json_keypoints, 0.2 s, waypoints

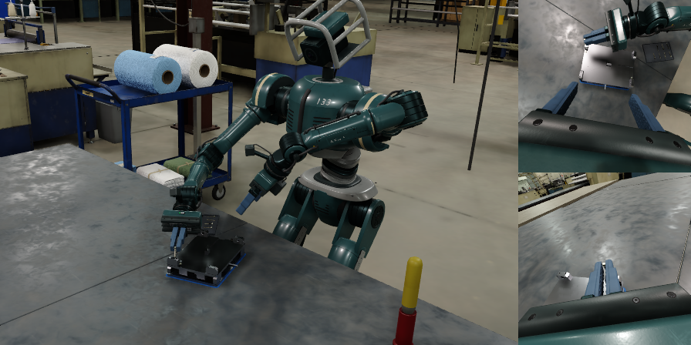R 659 -7 92, 71 62 -34, 66 -76 0, 6. L 523 139 231, 19 -52 -83, -94 -35 0, 90. Base. Camera 1497 1092 816, -68 -65 -34, -70 72 3
{"right": {"points": [573.5, -81.2, 132.6, 650.4, 2.7, 92.3, 667.5, -17.0, 92.3]}, "left": {"points": [499.9, 201.2, 331.3, 471.8, 119.5, 231.5, 574.8, 158.3, 231.4]}, "base": [0.0, 0.0, 0.000]}

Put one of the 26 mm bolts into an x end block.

{"right": {"points": [572.6, -82.8, 123.1, 650.9, -0.2, 83.6, 664.0, -15.3, 83.0]}, "left": {"points": [499.5, 201.3, 331.5, 471.4, 119.6, 231.7, 574.4, 158.4, 231.6]}, "base": [0.0, -0.2, 0.000]}
